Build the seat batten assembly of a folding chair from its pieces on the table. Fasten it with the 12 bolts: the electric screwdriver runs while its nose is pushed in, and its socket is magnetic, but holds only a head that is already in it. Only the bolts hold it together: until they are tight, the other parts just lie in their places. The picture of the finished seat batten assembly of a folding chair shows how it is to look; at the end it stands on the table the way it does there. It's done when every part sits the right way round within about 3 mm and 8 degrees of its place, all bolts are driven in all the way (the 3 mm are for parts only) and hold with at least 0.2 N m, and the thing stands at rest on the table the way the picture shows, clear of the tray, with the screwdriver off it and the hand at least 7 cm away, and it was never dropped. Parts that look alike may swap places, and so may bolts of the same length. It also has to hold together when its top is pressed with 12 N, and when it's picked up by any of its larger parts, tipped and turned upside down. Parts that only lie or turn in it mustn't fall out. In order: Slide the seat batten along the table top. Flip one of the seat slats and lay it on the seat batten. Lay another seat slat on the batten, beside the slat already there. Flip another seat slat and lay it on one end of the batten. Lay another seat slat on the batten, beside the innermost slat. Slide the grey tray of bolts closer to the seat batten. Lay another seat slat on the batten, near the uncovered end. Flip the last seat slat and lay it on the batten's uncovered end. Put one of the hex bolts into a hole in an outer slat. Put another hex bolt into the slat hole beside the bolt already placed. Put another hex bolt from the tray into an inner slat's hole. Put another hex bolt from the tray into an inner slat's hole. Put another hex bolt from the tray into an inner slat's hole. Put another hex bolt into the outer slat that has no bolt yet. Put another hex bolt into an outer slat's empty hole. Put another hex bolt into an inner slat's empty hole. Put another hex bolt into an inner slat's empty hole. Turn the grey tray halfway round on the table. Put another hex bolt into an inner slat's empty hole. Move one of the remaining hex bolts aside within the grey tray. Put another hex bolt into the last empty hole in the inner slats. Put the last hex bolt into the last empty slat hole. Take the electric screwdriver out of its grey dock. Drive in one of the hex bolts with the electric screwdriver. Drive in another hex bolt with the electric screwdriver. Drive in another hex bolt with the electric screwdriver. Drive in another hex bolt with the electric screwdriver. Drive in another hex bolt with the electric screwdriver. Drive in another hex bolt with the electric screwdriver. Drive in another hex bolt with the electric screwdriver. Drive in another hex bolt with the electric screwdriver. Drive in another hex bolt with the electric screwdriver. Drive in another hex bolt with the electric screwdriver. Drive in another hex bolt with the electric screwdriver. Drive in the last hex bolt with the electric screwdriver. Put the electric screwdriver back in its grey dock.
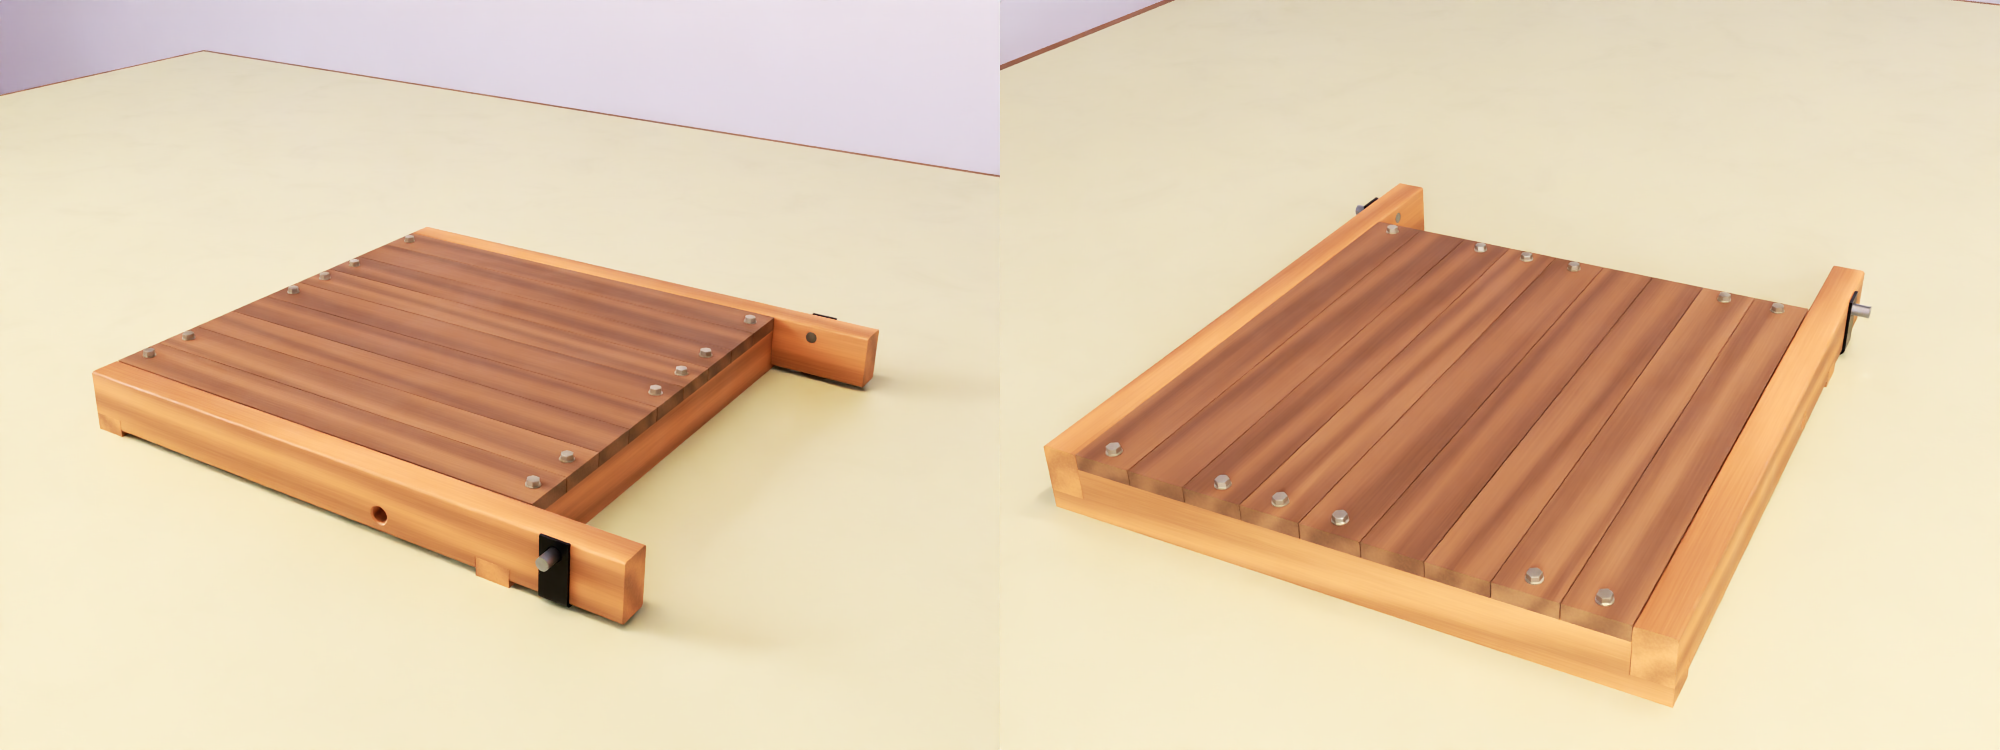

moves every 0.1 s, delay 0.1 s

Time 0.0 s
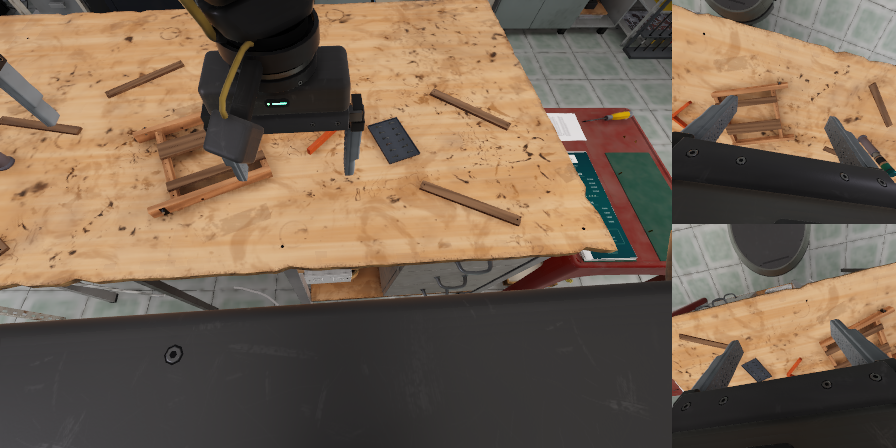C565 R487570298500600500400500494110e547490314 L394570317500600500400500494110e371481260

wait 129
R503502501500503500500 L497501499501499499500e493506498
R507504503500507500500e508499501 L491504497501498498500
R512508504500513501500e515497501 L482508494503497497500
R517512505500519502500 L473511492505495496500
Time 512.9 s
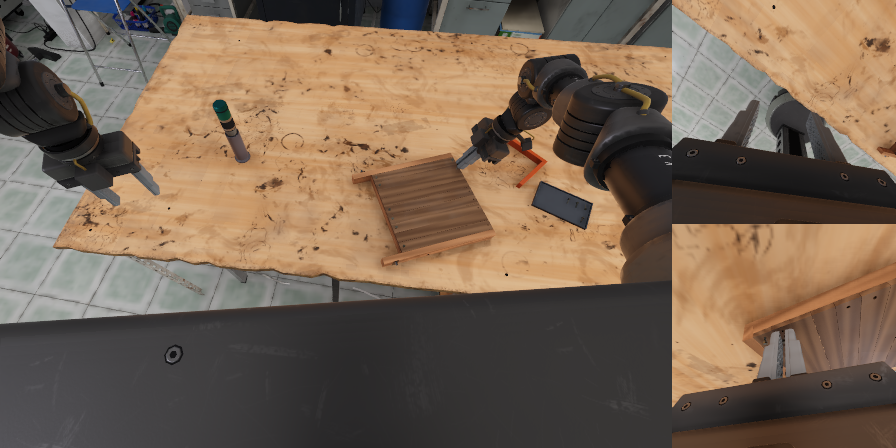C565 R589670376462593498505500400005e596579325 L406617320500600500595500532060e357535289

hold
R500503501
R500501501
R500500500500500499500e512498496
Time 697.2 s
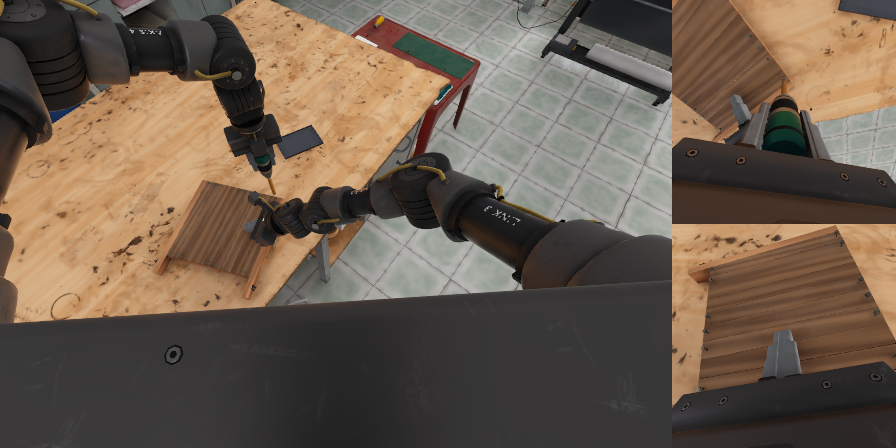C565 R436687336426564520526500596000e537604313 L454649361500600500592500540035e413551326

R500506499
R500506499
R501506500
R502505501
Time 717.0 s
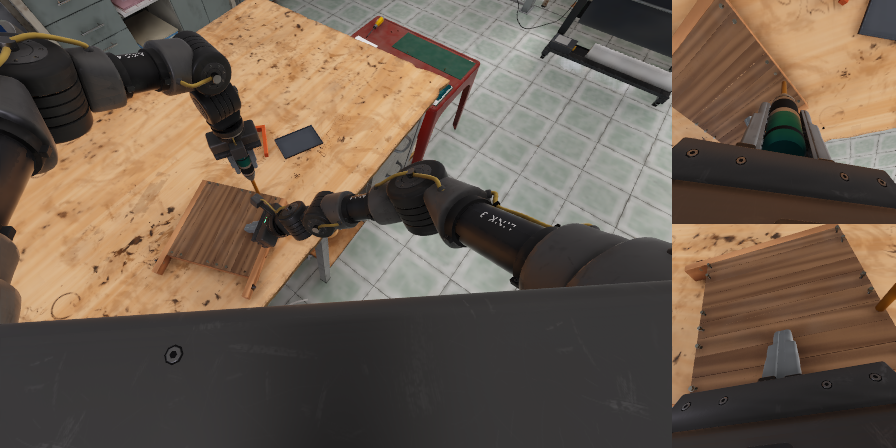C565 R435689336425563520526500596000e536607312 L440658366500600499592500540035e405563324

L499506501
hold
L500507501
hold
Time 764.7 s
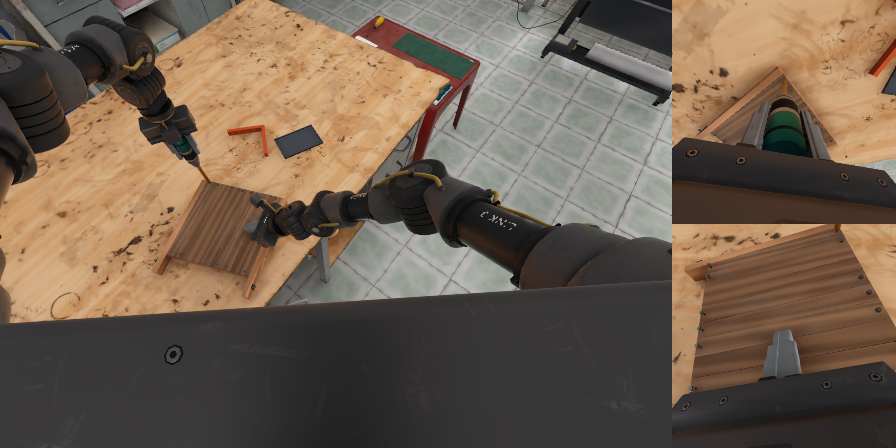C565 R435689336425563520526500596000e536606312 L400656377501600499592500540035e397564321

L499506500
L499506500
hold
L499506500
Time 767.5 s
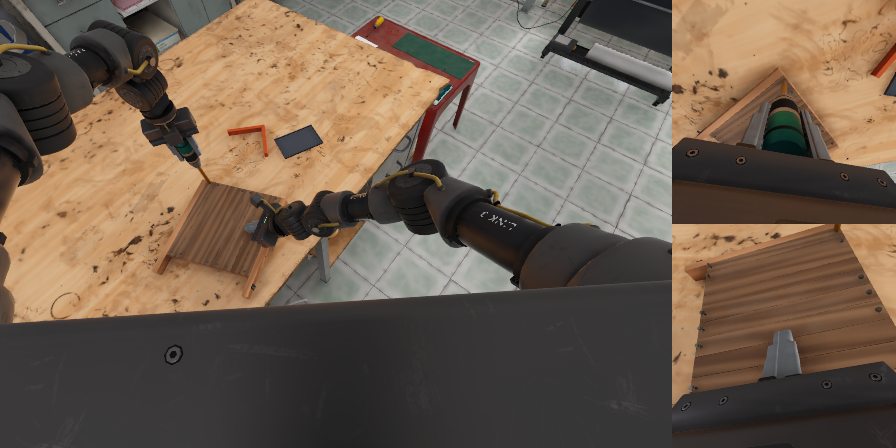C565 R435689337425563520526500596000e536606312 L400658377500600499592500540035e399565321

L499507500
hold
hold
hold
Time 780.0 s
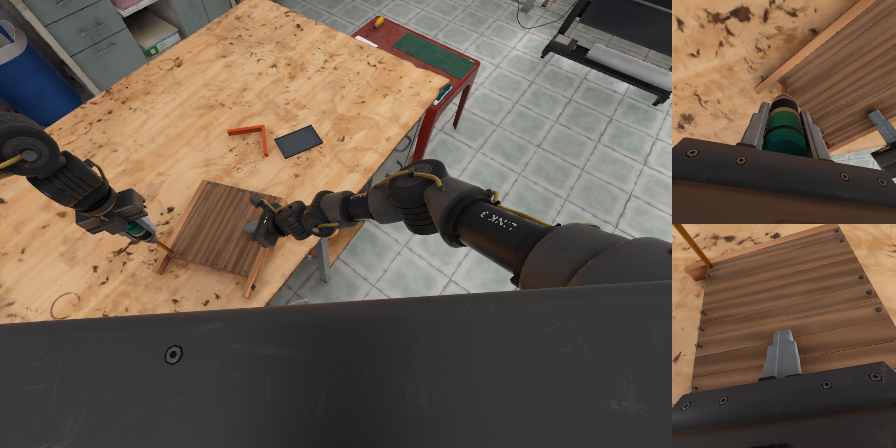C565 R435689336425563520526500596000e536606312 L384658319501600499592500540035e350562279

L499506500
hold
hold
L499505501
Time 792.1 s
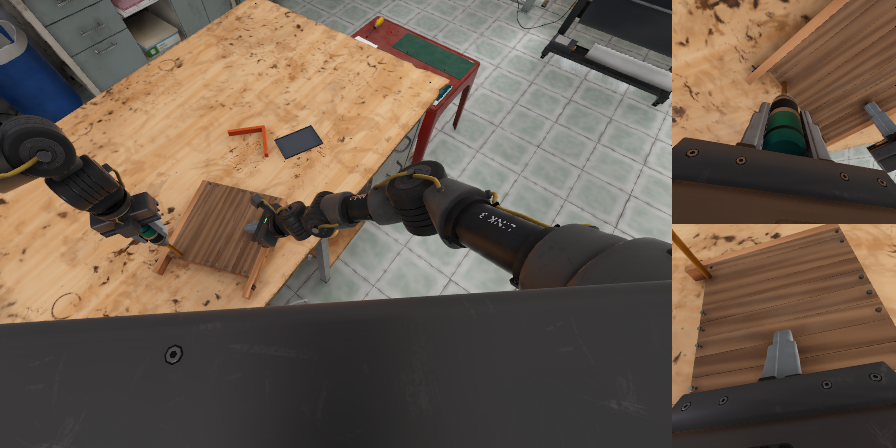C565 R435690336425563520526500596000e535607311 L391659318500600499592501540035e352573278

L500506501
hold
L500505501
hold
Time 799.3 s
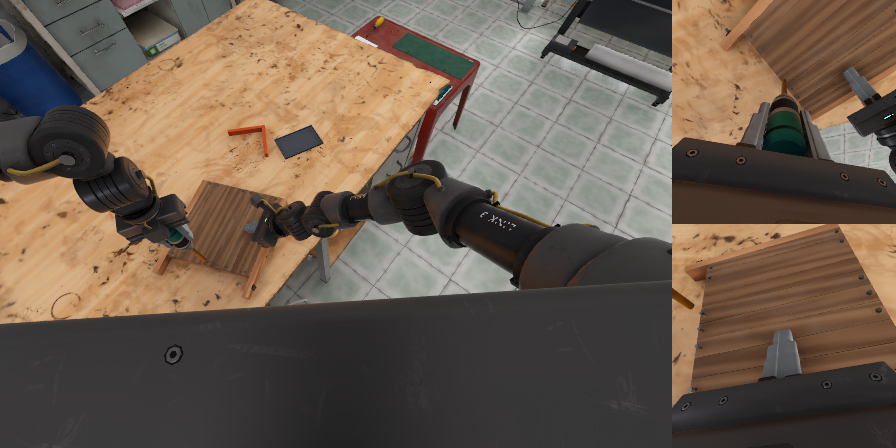C565 R435689336425563520526500596000e536607311 L411652312500600499592500540035e358569289

L500505501
L500505501
L500505501
L500505501
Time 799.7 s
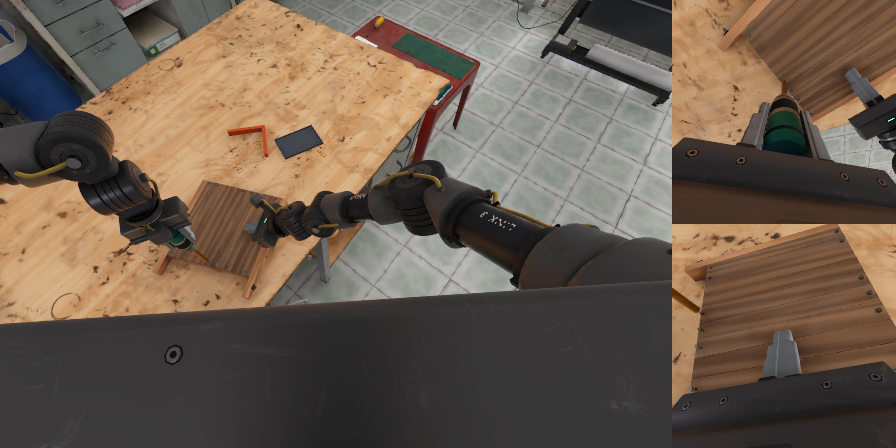C565 R435689336425563520526500596000e536607311 L411655312500600499592500540035e359570289

L500505501
L499505501
L499505501
L500505501
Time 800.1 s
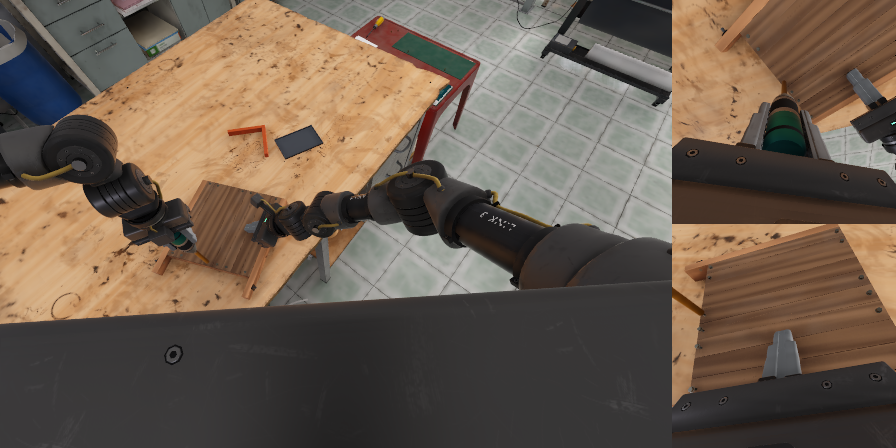C565 R435689336425563520526500596000e536607311 L411656312500600499592500540035e359571289

hold
L500504501
hold
L499504500
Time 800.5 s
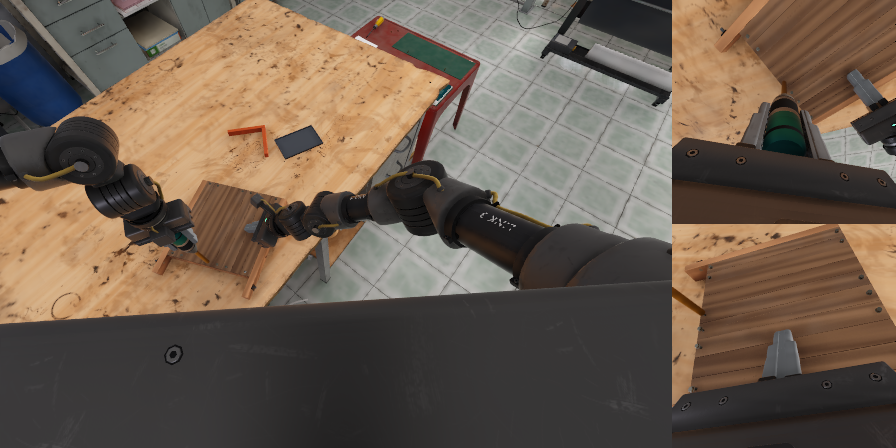C565 R435689336425563520526500596000e536607311 L411657312500600499592501540035e359572289

L499504500
hold
L500504501
hold
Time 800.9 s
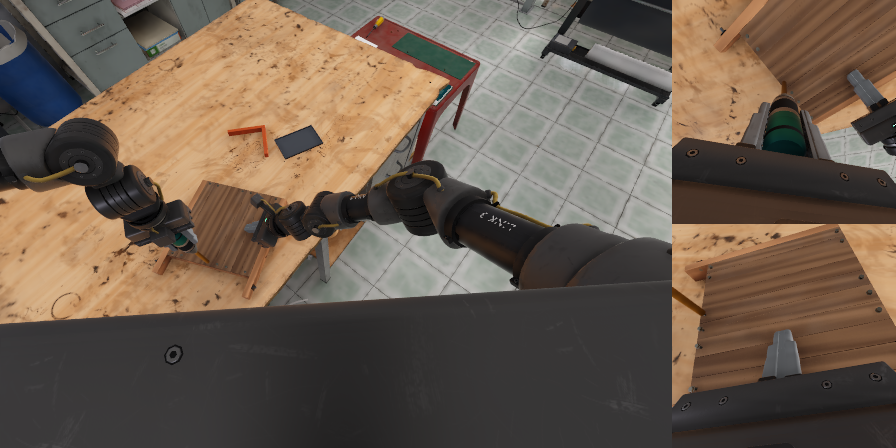C565 R435689336425563520526500596000e536607311 L411657312500600499592500540035e359572289

L500504501
L499504501
hold
L499504500
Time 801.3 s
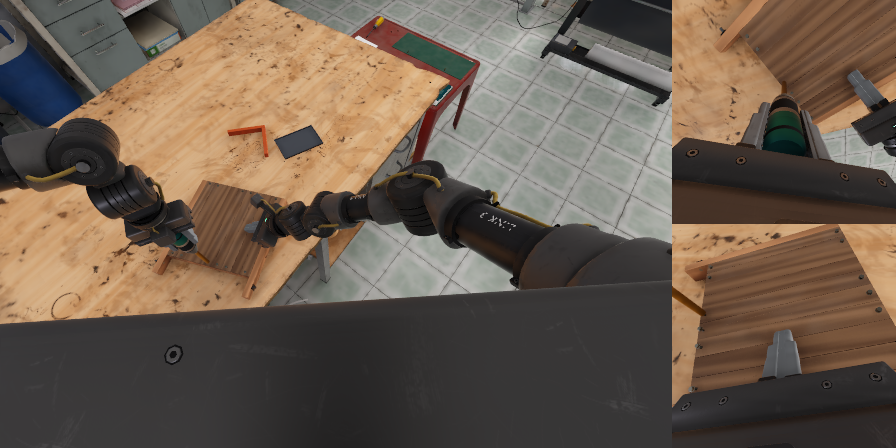C565 R435689336425563520526500596000e536607311 L411657312500600499592500540035e359572289

hold
L500505501
hold
hold
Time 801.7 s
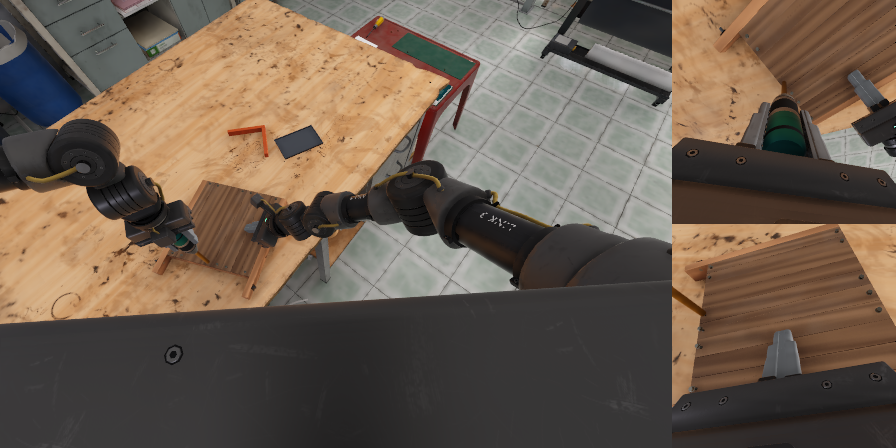C565 R435689336425563520526500596000e536607311 L411658312500600499592501540035e359572289

hold
hold
L499505500
hold
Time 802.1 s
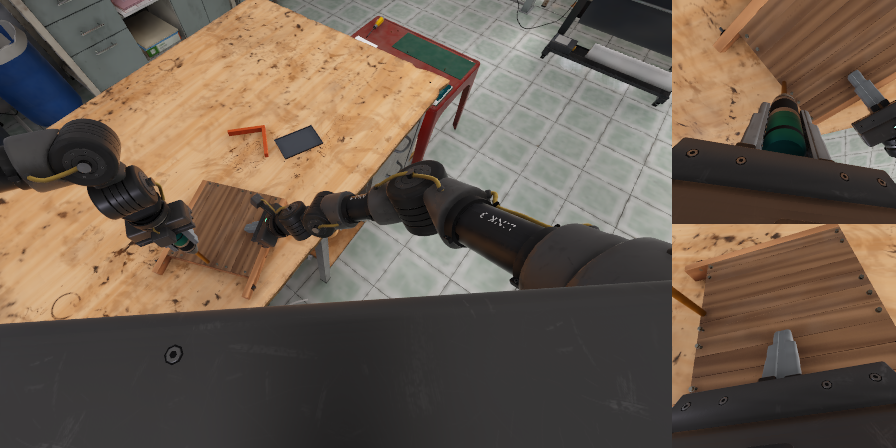C565 R435689336425563520526500596000e536607311 L411658312500600499592500540035e359572289

hold
hold
hold
hold
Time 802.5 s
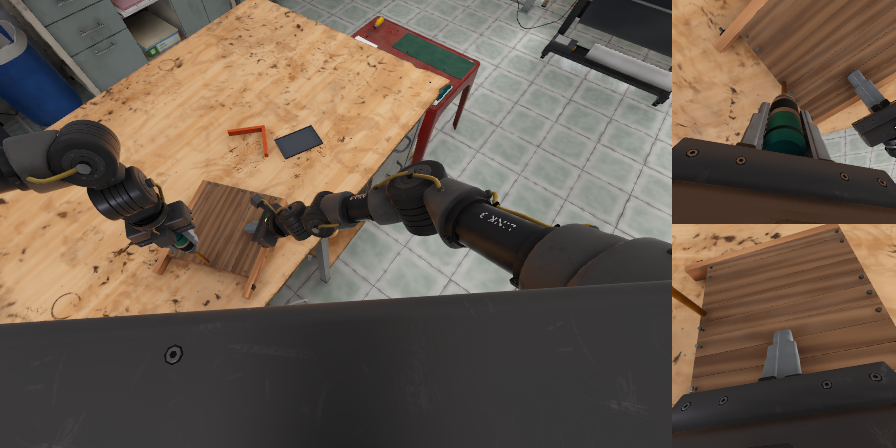C565 R435689336425563520526500596000e536607311 L411658312500600499592500540035e359573289

hold
L500505501
hold
hold
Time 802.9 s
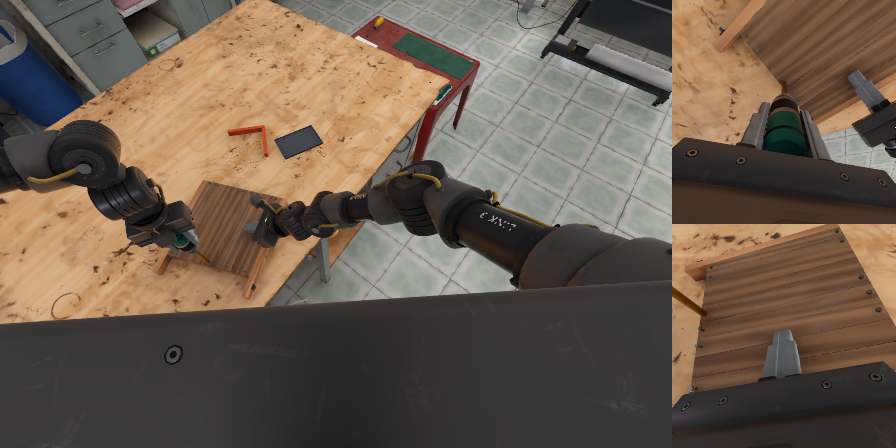C565 R435689336425563520526500596000e536607312 L411658312500600499592501540035e359573289

hold
hold
L499505501
hold
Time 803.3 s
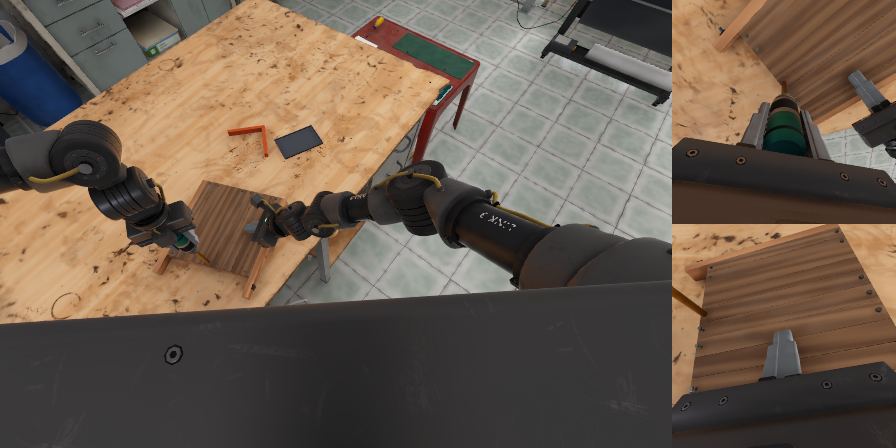C565 R435689336425563520526500596000e536607311 L411658312500600499592501540035e359573289

hold
hold
hold
hold
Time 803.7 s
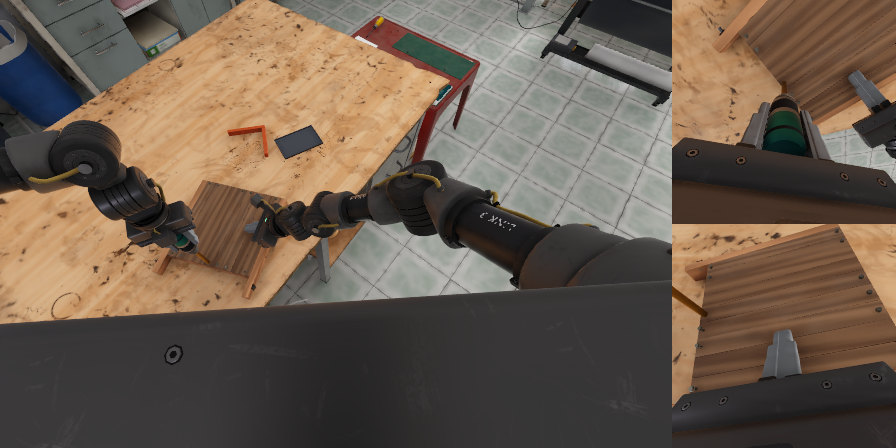C565 R435689336425563520526500596000e536607311 L411659312500600499592500540035e359573289

L500505501
hold
hold
hold
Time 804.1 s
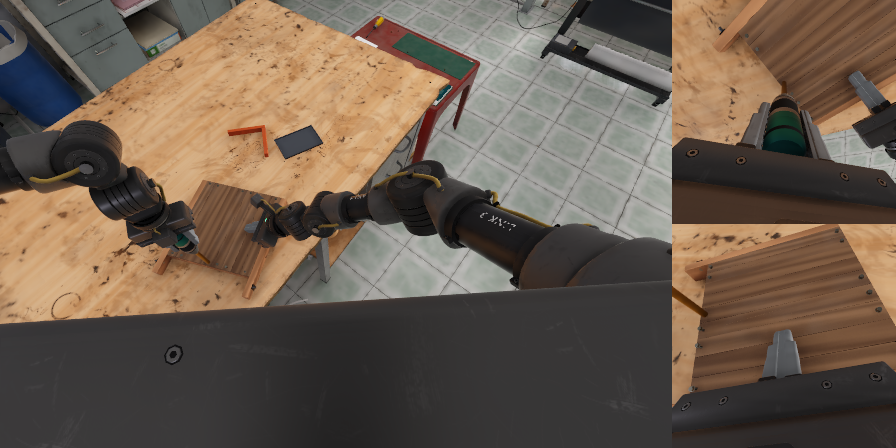C565 R435689336425563520526500596000e536607312 L411659312500600499591501541035e359573289

L499505501
hold
hold
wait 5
Le501522490
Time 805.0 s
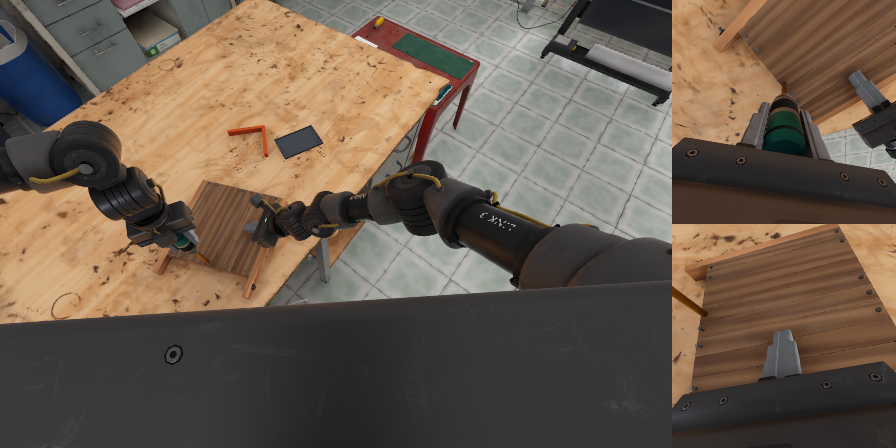C565 R435689336425563520526500596000e535607311 L411659312500600499592500540035e359573289

hold
hold
hold
hold
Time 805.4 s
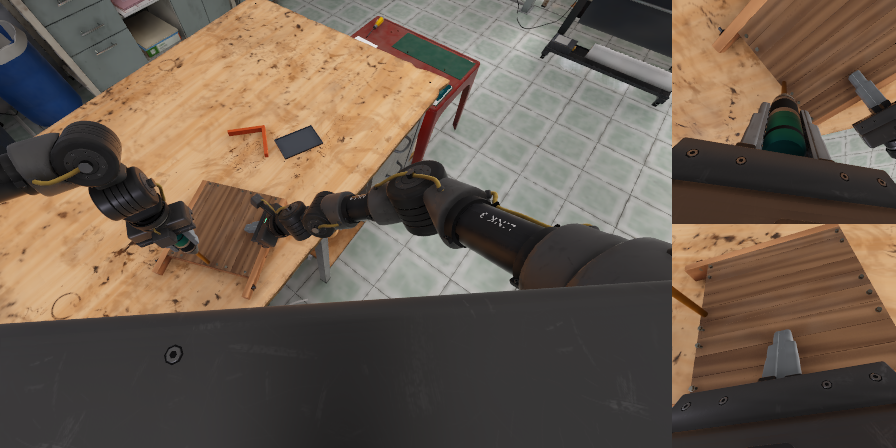C565 R435690337425563520526500596000e536607312 L411659312500600499592500540035e359578287

hold
hold
hold
hold
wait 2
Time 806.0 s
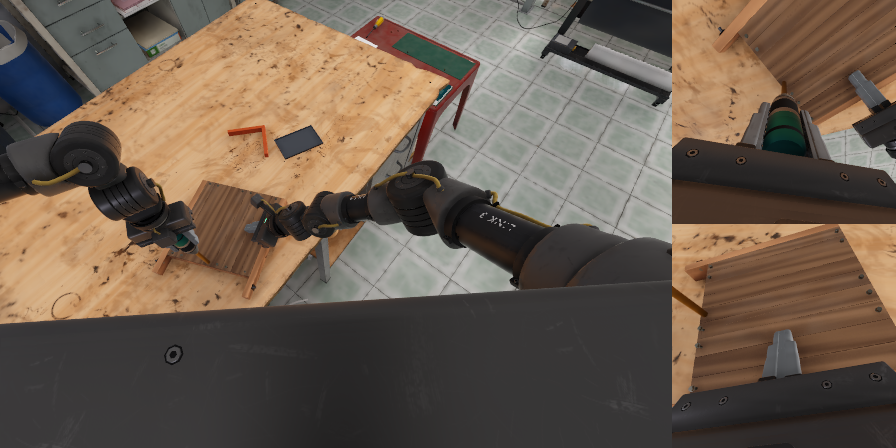C565 R435690336425563520526500596000e535607311 L411659312500600499592500540035e359578287

hold
L500503501
L500501502e499496502
L501497502
L502493502e500489505
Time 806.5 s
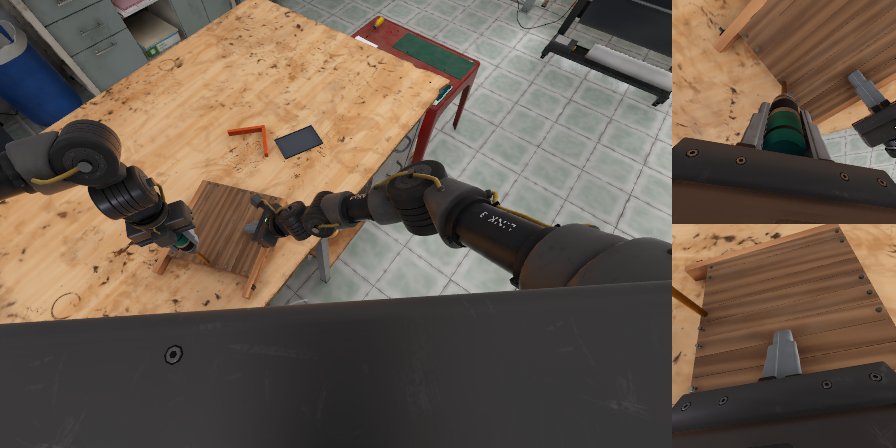C565 R435689336425563520526500596000e536606312 L411657312500600498592501540035e359576288

L506489501e501486508
L510483501e502481512
L512484498e504482514
L513486497e506482514
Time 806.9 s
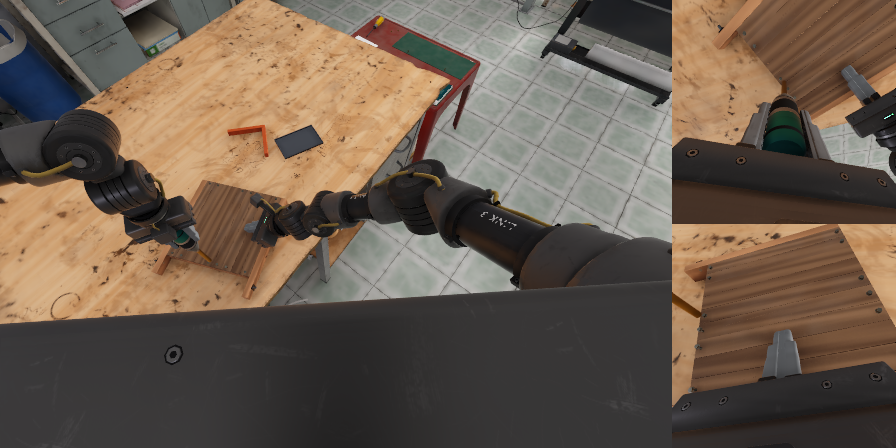C565 R435689336425563520526500596000e536606312 L415652312500600499592500540035e360569292

L511489497
L509493498e506490510
L505497499
hold
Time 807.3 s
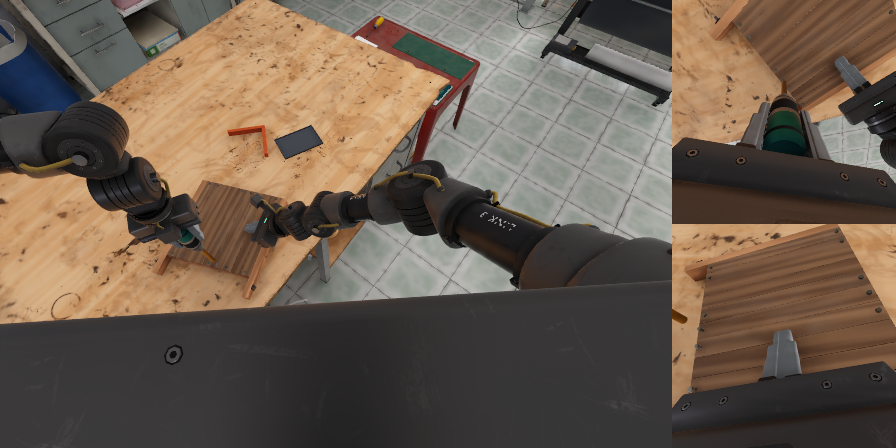C565 R435689336425563520526500596000e536606311 L419649310500600499592500540035e363565296

hold
hold
hold
hold
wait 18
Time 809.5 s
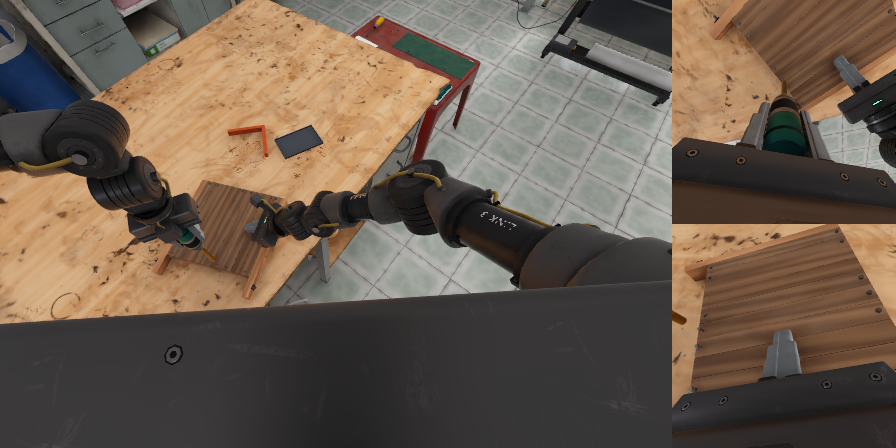C565 R435689336425563520526500596000e536606311 L419649310500600499592500540035e363565296

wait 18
L499500499e499496500
L499500498
L499500498e499493501
L499501498
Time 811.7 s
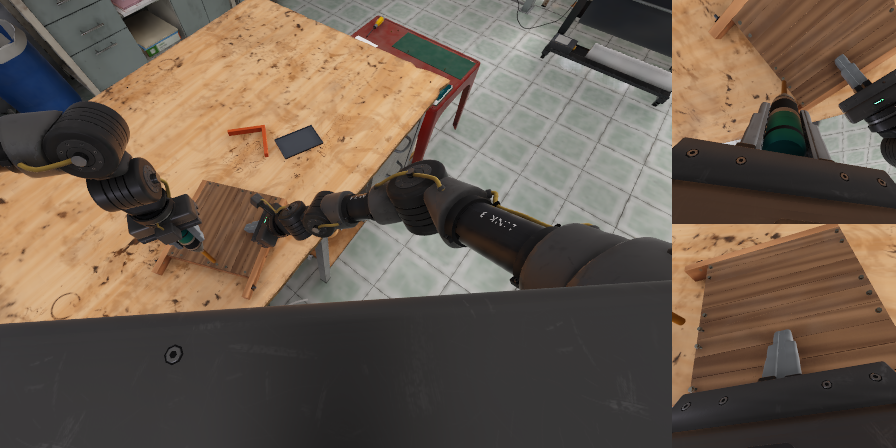C565 R435689336425563520526500596000e536606311 L418649309500600499592500540035e363564296

L499500499e500493501
L499500498
Le500494501
hold
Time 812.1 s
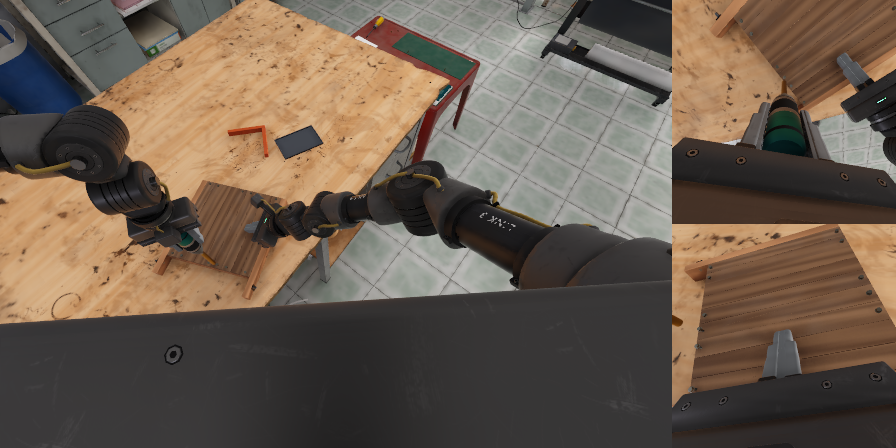C565 R435690336425563520526500596000e536607311 L418650309500600499592500540035e363563296

hold
L500500501
hold
hold
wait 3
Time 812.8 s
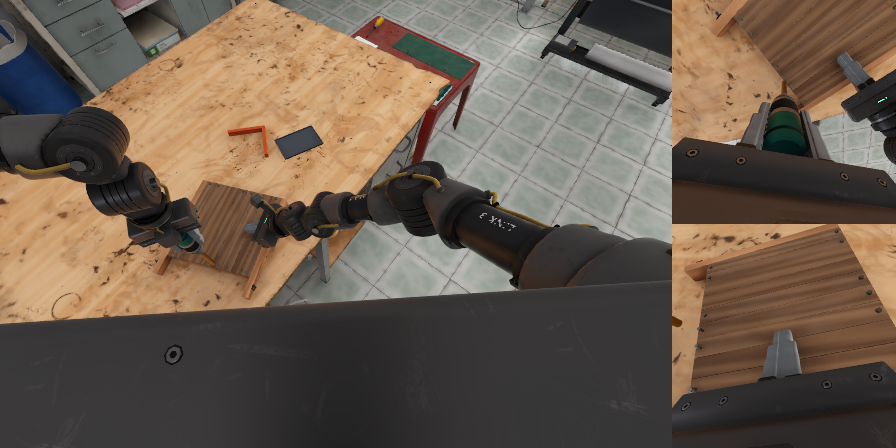C565 R435690336425563520526500596000e536607311 L418650308500600499592500540035e363562296

hold
hold
hold
hold
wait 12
